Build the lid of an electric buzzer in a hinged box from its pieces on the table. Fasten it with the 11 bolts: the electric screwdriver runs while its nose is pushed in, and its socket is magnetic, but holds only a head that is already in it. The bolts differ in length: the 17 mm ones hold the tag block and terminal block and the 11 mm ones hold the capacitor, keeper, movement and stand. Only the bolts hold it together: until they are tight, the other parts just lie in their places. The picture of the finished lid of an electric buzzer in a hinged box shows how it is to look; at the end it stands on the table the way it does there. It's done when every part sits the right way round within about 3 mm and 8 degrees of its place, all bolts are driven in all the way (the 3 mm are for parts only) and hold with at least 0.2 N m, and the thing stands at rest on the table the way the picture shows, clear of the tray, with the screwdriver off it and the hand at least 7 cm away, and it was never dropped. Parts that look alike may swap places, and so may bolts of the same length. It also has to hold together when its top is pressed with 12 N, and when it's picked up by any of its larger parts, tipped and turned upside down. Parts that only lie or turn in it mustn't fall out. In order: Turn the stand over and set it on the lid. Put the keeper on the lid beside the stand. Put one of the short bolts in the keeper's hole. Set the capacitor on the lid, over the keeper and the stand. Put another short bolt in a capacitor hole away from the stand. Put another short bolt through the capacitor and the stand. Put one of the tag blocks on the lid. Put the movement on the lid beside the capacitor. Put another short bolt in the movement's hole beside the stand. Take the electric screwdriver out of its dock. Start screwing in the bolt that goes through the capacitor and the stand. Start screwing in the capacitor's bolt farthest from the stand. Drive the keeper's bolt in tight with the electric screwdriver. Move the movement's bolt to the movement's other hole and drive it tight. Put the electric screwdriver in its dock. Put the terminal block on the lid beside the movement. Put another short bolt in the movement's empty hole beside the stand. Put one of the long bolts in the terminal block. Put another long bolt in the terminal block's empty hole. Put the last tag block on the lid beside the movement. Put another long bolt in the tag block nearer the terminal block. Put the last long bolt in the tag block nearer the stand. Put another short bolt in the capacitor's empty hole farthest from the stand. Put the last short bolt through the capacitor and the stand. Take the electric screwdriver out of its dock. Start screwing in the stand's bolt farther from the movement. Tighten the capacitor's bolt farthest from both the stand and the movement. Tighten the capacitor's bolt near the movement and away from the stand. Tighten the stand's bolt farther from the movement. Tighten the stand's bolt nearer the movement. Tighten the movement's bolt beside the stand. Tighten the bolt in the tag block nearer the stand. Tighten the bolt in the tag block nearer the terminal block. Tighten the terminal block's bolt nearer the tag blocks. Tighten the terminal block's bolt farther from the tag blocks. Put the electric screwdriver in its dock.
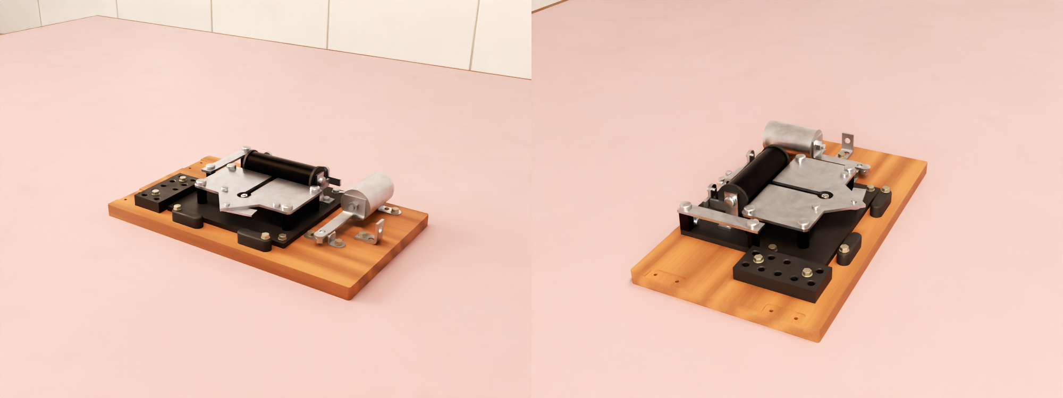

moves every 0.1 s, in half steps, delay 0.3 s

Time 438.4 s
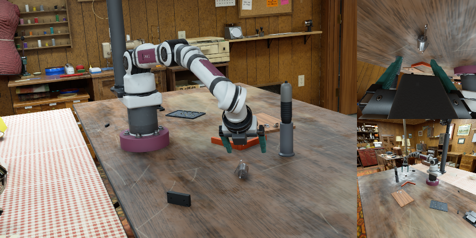C515 R541596522520571567404502526079

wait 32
R500500500500500500462
R500504500
R497508500
R494514499500498500500
R493522500500494500500
R491526502500492500500
R491526502500492500500
R493526500500492500500
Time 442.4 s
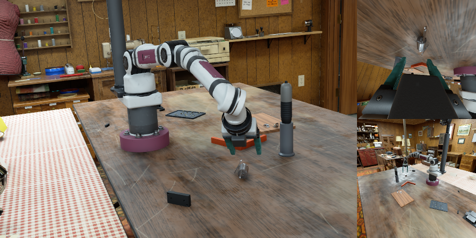C515 R540597521520571568403503526050

R496528501
R497528500
R499526498
R500520500
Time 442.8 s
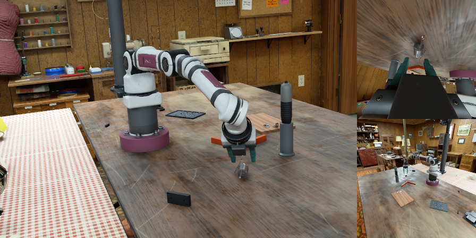C515 R538603522516571569402502520041

R502516499
R500514500
R500510503
hold
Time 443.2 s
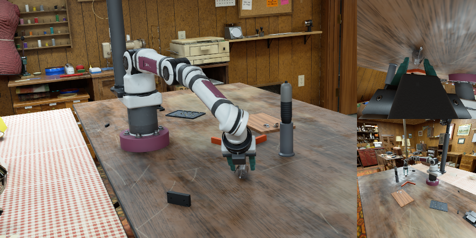C515 R538608522515571569402502519041

R500502500
R499500498500498500478
hold
R500500500500500500500
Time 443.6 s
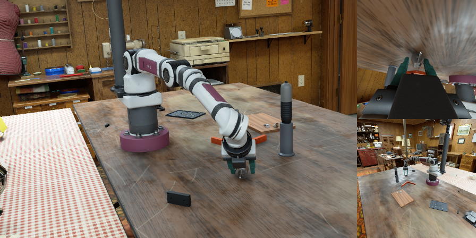C515 R538611522515571569402502519041

hold
hold
hold
hold
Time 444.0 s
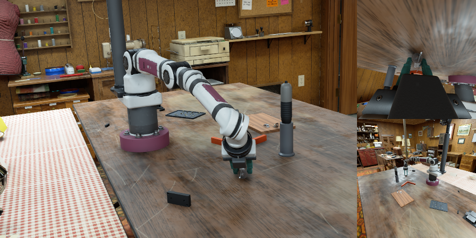C515 R538610522515571569402503518027

R500502500500500500490
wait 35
R501498502
R503496500
R500490500497500500500
